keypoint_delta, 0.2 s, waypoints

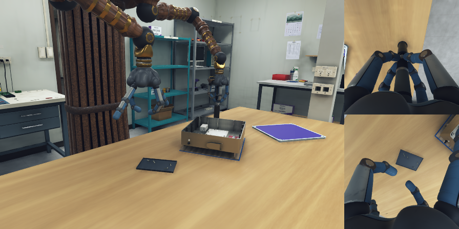R -105 226 893, 0 100 0, 82 0 -57, 40, tips 0 -30 163, 146 0 157, 0 30 163, -146 0 157. L 319 301 1584, 1 100 0, -100 1 -1, 22, tips 0 20 177, 17 -1 176, -1 -22 177, -25 3 179. Base. Camera 1198, 0 25 97, 100 -1 0

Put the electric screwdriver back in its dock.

R500499500504500497496500502i499500501m500499501r500500500 L501516498513499504483499504t501478486i470500478m500533477r537497476 B500500500
